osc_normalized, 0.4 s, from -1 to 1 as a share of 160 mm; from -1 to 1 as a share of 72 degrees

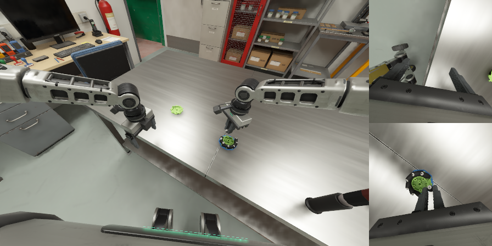R 469 -163 63, 0 1 -100, 90 44 1, 13. L 398 199 69, 0 0 -100, 91 -41 0, 100. Base. Head 5 50. Camera 117 7 508, 64 6 -77, 9 -100 0

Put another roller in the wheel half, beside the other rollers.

[0.004, 0.006, -0.117, 0.001, -0.006, 0.001, 0.87, 0.000, 0.000, 0.000, 0.000, 0.000, 0.000, -0.83, 0.000, 0.000, 0.000, 0.000, 0.000]
